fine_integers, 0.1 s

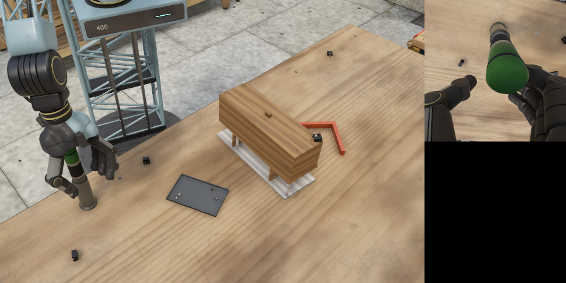R 709 -218 921, 16 10 -98, -46 89 1, 60, tips 0 -46 175, 30 38 178, 0 38 178, -30 37 178. Base. Camera 1377 -184 1638, -65 28 -71, 39 92 0
70863,-21786,92070,-7068,28766,813,6018,0,-4594,17549,3034,3789,17825,0,3754,17781,-3034,3743,17764,0,0,0

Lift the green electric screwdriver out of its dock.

70699,-21935,91954,-7068,28767,813,5780,0,-4294,17549,3034,3589,17725,0,3654,17781,-3034,3643,17764,4,3,-2
